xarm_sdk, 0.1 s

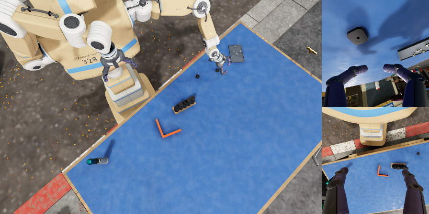R 279 54 467, 0 0 -100, 0 100 0, 126, tips 0 -74 146, 0 74 147. L 360 724 38, 40 53 -75, -63 75 19, 33, tips 0 25 130, 0 -24 131. Base. Camera 692 79 1136, -27 8 -96, 46 89 -5
right.set_servo_cartesian([279.2, 54.2, 467.2, 179.9, 0.0, 179.8])
right.set_gripper_position(850)
right.move_thumb(0.0, -74.4, 146.1)
right.move_index(0.0, 73.7, 146.7)
left.set_servo_cartesian([359.5, 724.3, 38.1, 165.7, 39.5, -149.0])
left.set_gripper_position(222)
left.move_thumb(0.0, 25.2, 130.4)
left.move_index(0.0, -24.4, 130.8)
base.move(0.0, 0.0, 0.0)

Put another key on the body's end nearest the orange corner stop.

right.set_servo_cartesian([279.5, 54.3, 467.7, 179.9, 0.1, 179.8])
left.set_servo_cartesian([352.3, 711.6, 40.9, 164.9, 29.8, -163.0])
left.set_gripper_position(226)
left.move_thumb(0.0, 25.7, 130.1)
left.move_index(0.0, -24.5, 131.1)
